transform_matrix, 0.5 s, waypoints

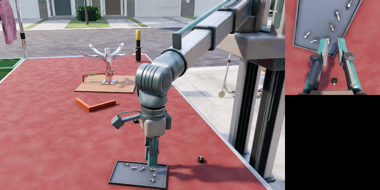R 642 592 40, 1 -1 -100, 5 -100 1, 17. Base. Camera 783 1169 456, -19 -91 -36, -98 20 0
matrix: 0.999 0.053 0.015 0.642 0.053 -0.999 -0.013 0.592 0.014 0.013 -1.000 0.040; gripper: 0.017
base: 0.000 0.000 0.000

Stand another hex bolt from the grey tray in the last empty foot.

matrix: 0.998 0.061 0.003 0.644 0.061 -0.998 -0.001 0.602 0.003 0.001 -1.000 0.030
